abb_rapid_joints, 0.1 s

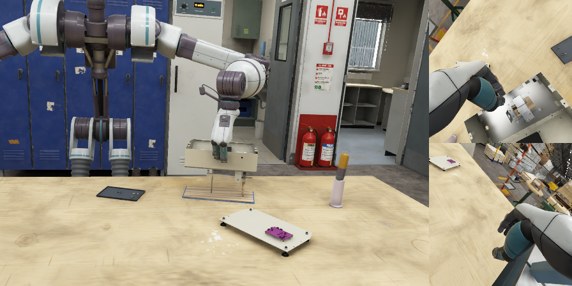R joints 38 60 -16 123 63 -74 9, 598 -303 274, 0 0 -100, 87 50 0, 47, tips 21 24 153, 30 91 155, 6 92 154. L joints 50 74 -41 110 73 -81 13, 527 459 174, -48 15 -86, -83 25 51, 0, tips 20 -49 152, 29 -64 153, 6 -67 154. Torso joints 519. Base. Camera 1784 187 532, -95 19 -24, 18 98 6
T_ROB_R: MoveAbsJ [38.5,59.5,-16.4,123.4,63.3,-74.4,9.4], vmax, fine, tool0;
T_ROB_R: g_MoveTo 46.7;
T_ROB_R: Set_thumb [21.3,24.2,153.4];
T_ROB_R: Set_index [29.6,90.9,154.6];
T_ROB_R: Set_middle [6.0,91.7,154.2];
T_ROB_L: MoveAbsJ [49.5,74.3,-41.3,110.2,73.0,-81.0,13.3], vmax, fine, tool0;
T_ROB_L: g_MoveTo 0.0;
T_ROB_L: Set_thumb [20.4,-48.8,151.9];
T_ROB_L: Set_index [28.8,-64.4,153.1];
T_ROB_L: Set_middle [5.8,-66.8,154.0];
Set_torso [519.0];
Set_base [0.0,0.0,0.0];

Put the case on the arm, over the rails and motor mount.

T_ROB_R: MoveAbsJ [38.6,59.5,-16.4,123.3,63.3,-74.4,9.4], vmax, fine, tool0;
T_ROB_R: g_MoveTo 46.4;
T_ROB_R: Set_thumb [21.1,24.1,152.8];
T_ROB_R: Set_index [29.6,90.4,154.8];
T_ROB_L: MoveAbsJ [49.8,73.9,-41.4,109.9,73.1,-81.6,13.2], vmax, fine, tool0;
T_ROB_L: g_MoveTo 1.4;
T_ROB_L: Set_thumb [20.4,-45.8,152.9];
T_ROB_L: Set_index [28.8,-68.4,154.2];
T_ROB_L: Set_middle [5.5,-68.7,154.3];
